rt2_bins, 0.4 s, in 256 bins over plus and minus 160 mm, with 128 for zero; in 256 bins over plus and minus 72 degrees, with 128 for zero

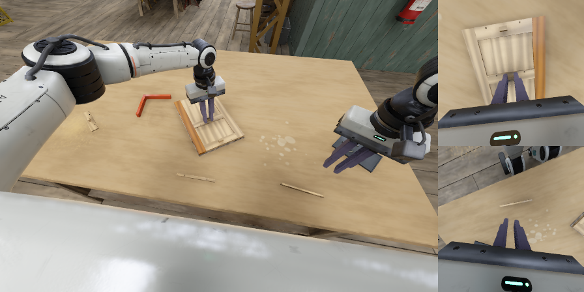R 372 -272 133, 0 0 -100, 50 87 0, 17. L 585 119 33, 0 0 -100, -56 83 0, 17. Base. Camera 140 10 518, 54 8 -84, 14 -99 0

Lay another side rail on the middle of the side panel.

0 128 128 128 128 128 128 221 127 128 126 128 128 128 255 128 128 128
